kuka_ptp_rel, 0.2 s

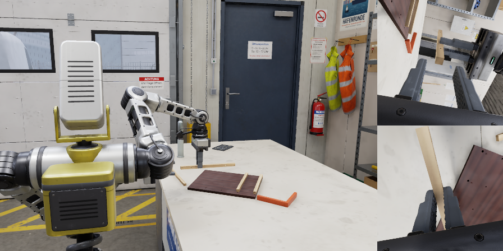R joints 129 -17 112 110 -124 -71 9, 340 -425 907, 0 0 -100, 100 1 0, 12. L joints 42 -8 -64 88 -106 27 55, 340 -305 898, 0 -100 0, 1 0 100, 38. Torso joints 266. Base. Camera -881 -129 1301, 96 -20 -17, -20 -98 0

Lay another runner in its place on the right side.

R: GRIP(0.0)
L: PTP_REL {A1 0.76, A2 -4.01, A3 -0.57, A4 -5.09, A5 0.59, A6 -1.19, A7 -1.86}
L: GRIP(36.6)
